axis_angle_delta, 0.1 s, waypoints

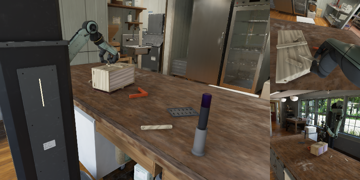R 89 -482 205, 31 -8 -95, -48 -87 -8, 3, tips 23 39 129, 25 68 131, 8 54 75, -13 52 68. Base. Camera -886 163 425, 70 -63 -32, -66 -75 2

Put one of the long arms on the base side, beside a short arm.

position: -0.1 0.0 -1.2; rotation: -0.13 0.21 0.97 0.9; gripper: 0.0; thumb: 0.1 0.4 -0.1; index: 0.0 -0.4 -0.2; middle: 0.0 0.0 0.0; ring: 0.0 -0.1 0.0
base: 0.0 0.0 0.0
